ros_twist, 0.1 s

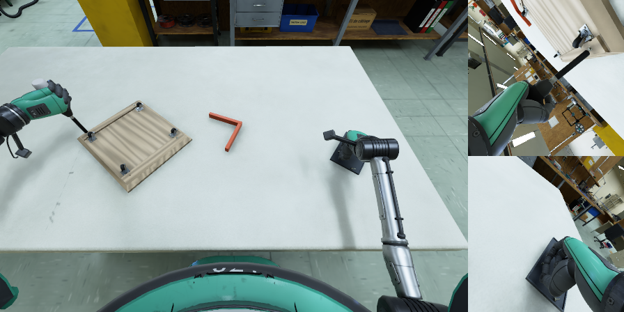R 485 -363 3, 7 -3 -100, 90 -43 8, 0, tips 18 40 105, 19 53 107, 6 45 65, -10 42 58, -21 41 52. L 610 532 163, 96 27 -10, -25 96 15, 0, tips 35 -64 102, 20 -38 67, 5 -37 67, -9 -33 63, -22 -32 60. Base. Head 0 52. Camera 112 0 562, 54 0 -84, 0 -100 0

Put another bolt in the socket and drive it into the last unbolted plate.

right_twist: {linear: {x: -0.004, y: -0.001, z: 0.005}, angular: {x: 0.00, y: 0.00, z: 0.00}}
right_gripper: {position: 0.000}
right_thumb: {thumb_x: -0.003, thumb_y: 0.017, thumb_z: -0.006}
right_index: {index_x: 0.000, index_y: 0.000, index_z: 0.000}
right_middle: {middle_x: 0.000, middle_y: 0.000, middle_z: 0.000}
right_ring: {ring_x: 0.000, ring_y: 0.000, ring_z: 0.000}
right_little: {little_x: 0.000, little_y: 0.000, little_z: 0.000}
left_twist: {linear: {x: 0.000, y: 0.000, z: 0.000}, angular: {x: 0.00, y: 0.00, z: 0.00}}
left_gripper: {position: 0.000}
left_thumb: {thumb_x: 0.000, thumb_y: 0.000, thumb_z: 0.000}
left_index: {index_x: 0.000, index_y: 0.000, index_z: 0.000}
left_middle: {middle_x: 0.000, middle_y: 0.000, middle_z: 0.000}
left_ring: {ring_x: 0.000, ring_y: 0.000, ring_z: 0.000}
left_little: {little_x: 0.000, little_y: 0.000, little_z: 0.000}
cmd_vel: {linear: {x: 0.000, y: 0.000}, angular: {z: 0.00}}
head: {pan: 0.00, tilt: 0.00}
